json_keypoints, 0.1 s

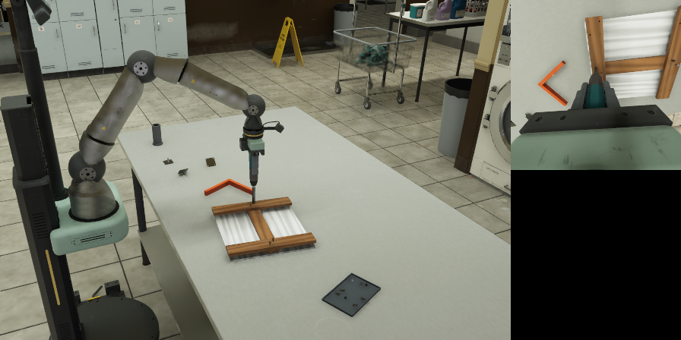R 560 -167 164, 1 0 -100, -17 -99 0, 27. Base. Camera -35 -1540 919, 36 82 -45, 92 -40 0
{"arm": {"points": [558.9, -166.9, 283.7, 563.5, -143.7, 163.6, 555.7, -190.4, 163.7]}, "base": [0.0, 0.0, 0.000]}

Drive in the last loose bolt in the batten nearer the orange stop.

{"arm": {"points": [559.1, -167.0, 277.7, 561.4, -156.7, 157.7, 557.9, -177.5, 157.7]}}
